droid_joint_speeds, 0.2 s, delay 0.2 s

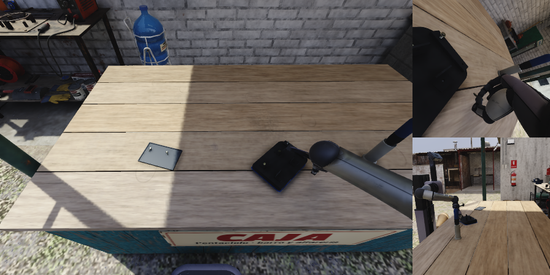R joints 103 82 61 115 -133 -82 94, 436 -385 38, -9 -6 -99, 58 -82 -1, 0, tips 15 34 90, 16 45 91, 6 38 55, -8 35 49. Torso joints 681. Base. Head 0 50. Camera 127 -3 590, 64 0 -76, 0 -100 0

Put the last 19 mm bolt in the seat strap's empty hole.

[-0.07, -0.67, -0.08, -0.61, 0.19, -0.27, -0.34, 1.00, 0.000, 0.000, 0.000, 0.000, 0.000, 0.000, 0.000, 0.000, 0.000, 0.000, 0.000, 0.000, 0.000, 0.000, 0.000, 0.00, 0.00, 0.00]
